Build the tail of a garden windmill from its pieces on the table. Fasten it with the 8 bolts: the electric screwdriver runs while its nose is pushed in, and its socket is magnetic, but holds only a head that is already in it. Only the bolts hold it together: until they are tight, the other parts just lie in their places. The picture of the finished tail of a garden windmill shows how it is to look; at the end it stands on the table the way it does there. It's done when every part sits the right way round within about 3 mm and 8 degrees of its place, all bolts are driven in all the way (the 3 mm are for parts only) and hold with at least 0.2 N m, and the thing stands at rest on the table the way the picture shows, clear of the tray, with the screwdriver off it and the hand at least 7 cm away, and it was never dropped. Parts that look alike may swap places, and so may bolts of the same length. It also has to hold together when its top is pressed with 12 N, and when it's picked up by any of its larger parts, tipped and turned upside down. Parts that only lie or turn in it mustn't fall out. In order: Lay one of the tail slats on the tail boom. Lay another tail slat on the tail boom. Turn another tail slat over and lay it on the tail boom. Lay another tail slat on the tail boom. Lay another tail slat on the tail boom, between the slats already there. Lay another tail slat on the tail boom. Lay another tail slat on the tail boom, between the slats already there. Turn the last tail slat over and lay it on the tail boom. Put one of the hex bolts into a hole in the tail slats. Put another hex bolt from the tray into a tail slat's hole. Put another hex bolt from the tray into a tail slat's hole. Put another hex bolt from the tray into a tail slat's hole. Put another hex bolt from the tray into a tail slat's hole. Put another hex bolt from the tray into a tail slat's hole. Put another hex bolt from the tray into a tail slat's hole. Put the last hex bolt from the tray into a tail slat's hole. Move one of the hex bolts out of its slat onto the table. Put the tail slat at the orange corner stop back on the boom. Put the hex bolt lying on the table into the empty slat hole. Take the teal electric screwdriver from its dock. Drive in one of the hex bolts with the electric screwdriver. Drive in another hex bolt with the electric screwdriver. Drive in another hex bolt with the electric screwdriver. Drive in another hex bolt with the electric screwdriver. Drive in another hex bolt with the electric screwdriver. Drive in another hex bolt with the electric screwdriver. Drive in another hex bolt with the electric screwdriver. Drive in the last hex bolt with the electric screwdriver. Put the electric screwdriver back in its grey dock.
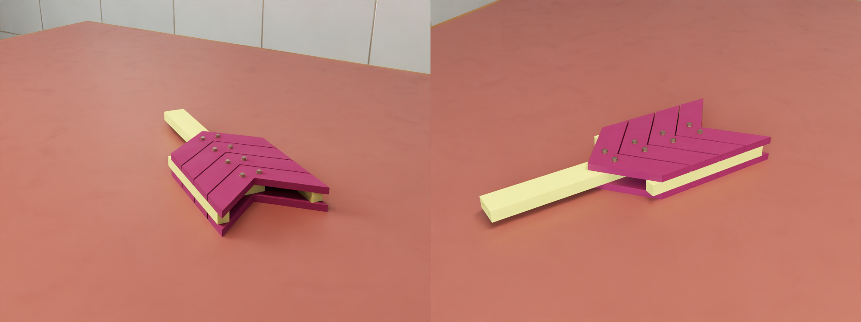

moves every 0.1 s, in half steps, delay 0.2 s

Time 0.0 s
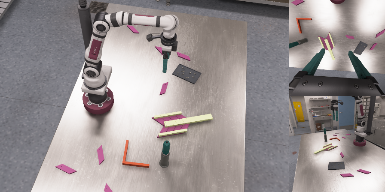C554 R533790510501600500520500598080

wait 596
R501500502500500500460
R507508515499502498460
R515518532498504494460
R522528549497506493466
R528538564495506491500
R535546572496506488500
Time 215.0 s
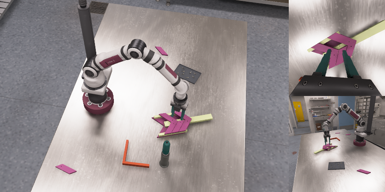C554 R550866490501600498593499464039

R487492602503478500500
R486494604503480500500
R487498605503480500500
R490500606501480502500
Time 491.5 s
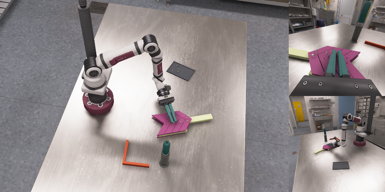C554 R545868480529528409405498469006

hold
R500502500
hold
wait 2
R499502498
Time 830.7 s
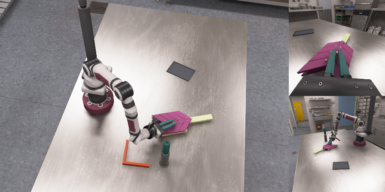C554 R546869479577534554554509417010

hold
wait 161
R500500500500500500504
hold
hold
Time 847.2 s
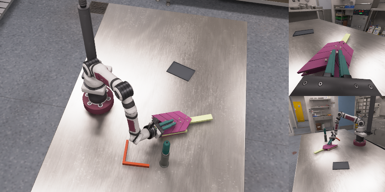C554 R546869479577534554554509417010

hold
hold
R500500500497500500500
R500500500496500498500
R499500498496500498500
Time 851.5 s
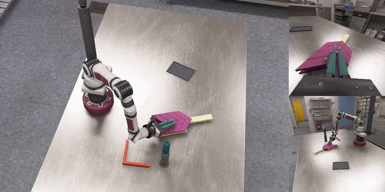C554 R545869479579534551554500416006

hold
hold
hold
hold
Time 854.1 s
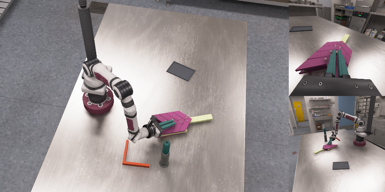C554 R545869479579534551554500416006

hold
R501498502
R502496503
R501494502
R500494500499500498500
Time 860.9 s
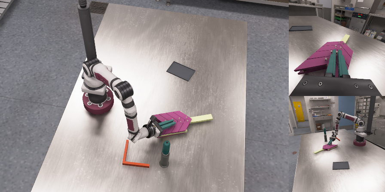C554 R546870480580533551554498416006

hold
R500502500
R500504500
R500504500
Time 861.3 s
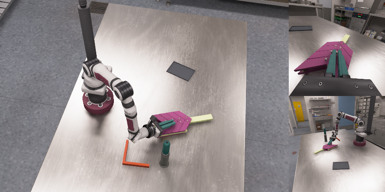C554 R546870480580533551554498416006

R498502501500500500514
R498502501500500500504
hold
hold
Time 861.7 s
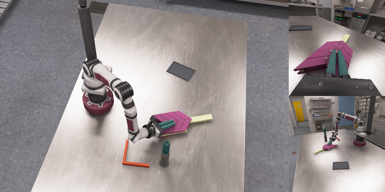C554 R546870480580533550554498416008

hold
hold
hold
hold
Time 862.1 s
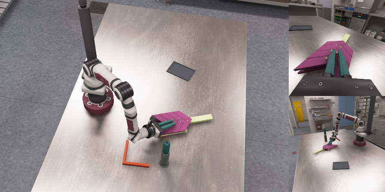C554 R545870480580533551554498416010

hold
hold
hold
hold
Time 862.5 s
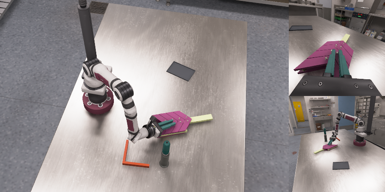C554 R545870480580533551554498416010

hold
hold
hold
hold
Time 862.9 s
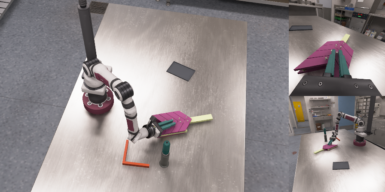C554 R545870480580533551554498416010

hold
hold
hold
hold
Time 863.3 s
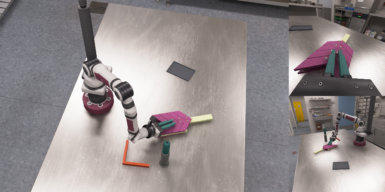C554 R545870480580533551554498416010

hold
hold
hold
hold
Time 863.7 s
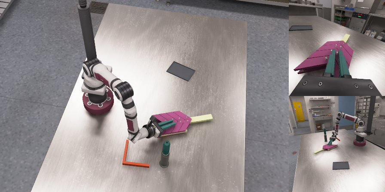C554 R545870480580533551554498416010

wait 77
R500498500
R499494498
R498486497498500501538
R495474491495498504500
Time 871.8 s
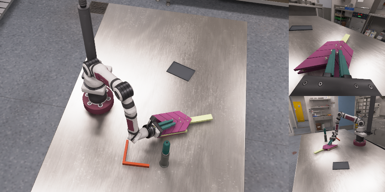C554 R545870480580533551554498416010

R495460484491498507500
R493444475483496511500
R491432466477494516500
R489424458472492520500
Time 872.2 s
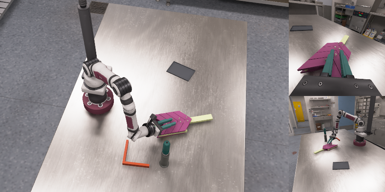C554 R545865478578538550555496417025

R490420449469490522500
R489418445466488525500
R487418442466486525500
R483422434467486526500
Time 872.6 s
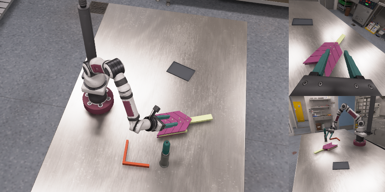C554 R542848469569558544560488421048

R483430427467486529500
R483440424467484532500
R483450424467482532500
R483460424468480533500
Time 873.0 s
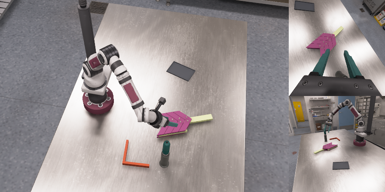C554 R539831455551580533571482432048

R484472426468480536500
R484486428468480536500
R484498436469480535500
R486506447474482531500
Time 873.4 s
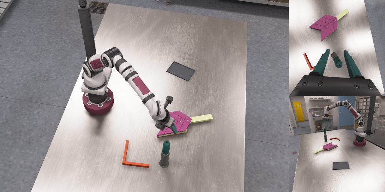C554 R535822438525595517584487447048

R490508462482486525500
R497506480
R499504493497498505500
hold
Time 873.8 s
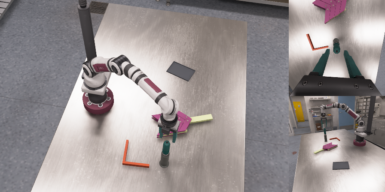C554 R532822427502600501592498460048

hold
hold
hold
hold
hold
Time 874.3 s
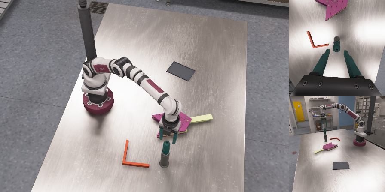C554 R532822426500600499592500461048

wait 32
R500504500
R500516500
R499530498
R499544498
R500556500
R502566499
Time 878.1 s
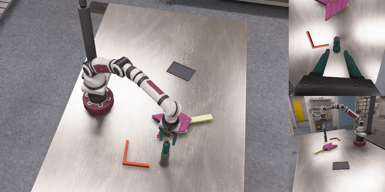C554 R532827426500600499592500461048

R503568498
R502560499
R500548500
R498534501
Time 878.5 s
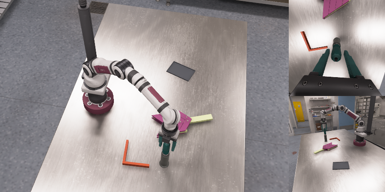C554 R532839426500600499592500461048

R500520500
R500510500
R500504500
hold
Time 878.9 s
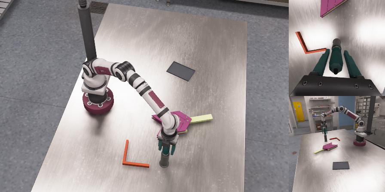C554 R532847426500600499592500461048

hold
R500500500500498500460
R500500500500498500460
R500500500500500500460
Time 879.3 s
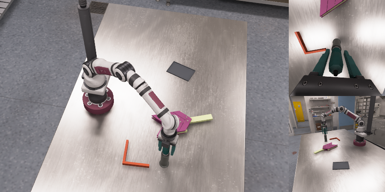C554 R532848426500600499592500461048

R500500500500500500461
hold
hold
hold
hold
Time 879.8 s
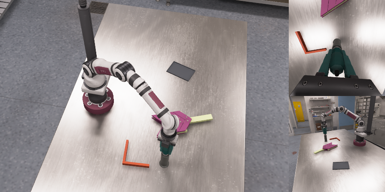C554 R532848426499600499592500461030

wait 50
R502494499
R503484500
R503464500
R500440500
R500424500
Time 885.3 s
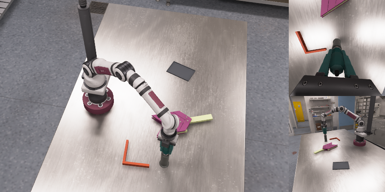C554 R532847426500600499592500462030

R502418496
R503422498
R500430503
R499444518
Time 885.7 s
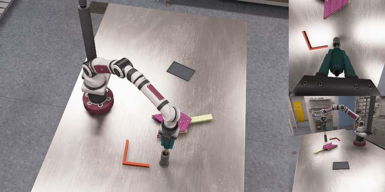C554 R532832426500600499592499462030

R502456537
R502472560
R503486584
R504498602
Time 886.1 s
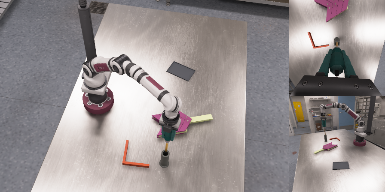C554 R532819430500600499592499462030

R507506607
R506516610
R505522609
R506528603
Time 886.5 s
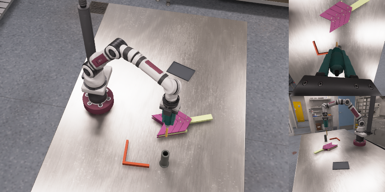C554 R534818450500600498592499462030

R506534600
R504532589
R503528572
R501520546
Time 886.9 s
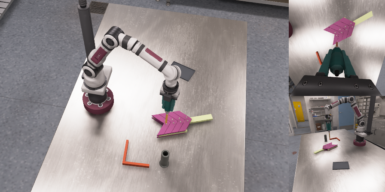C554 R535825472500600498592499462030

R499510521
hold
hold
hold
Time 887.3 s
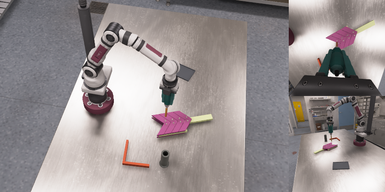C554 R535829483500600499592500462030

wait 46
R502508499
R503524498
R504536499
R503538500
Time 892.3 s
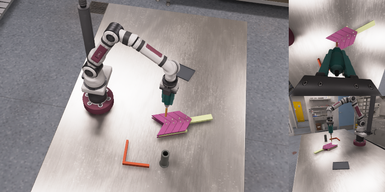C554 R535830483500600499592500462030

R501530502
R498518501
R498510501
R501508502
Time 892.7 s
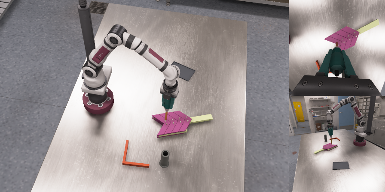C554 R536838482500600499592500462030

R501506502
R498504501
R498506501
R500508500
